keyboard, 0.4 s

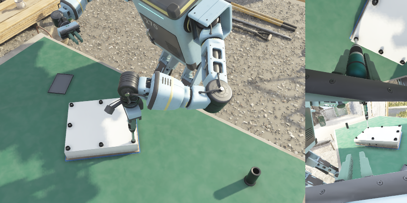R -391 872 1174, 65 16 -75, -76 0 -65, 16. L -82 856 629, -1 100 0, -35 0 93, 31. Base. Camera 1819, 0 76 65, 100 0 0

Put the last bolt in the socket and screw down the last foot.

L> x31
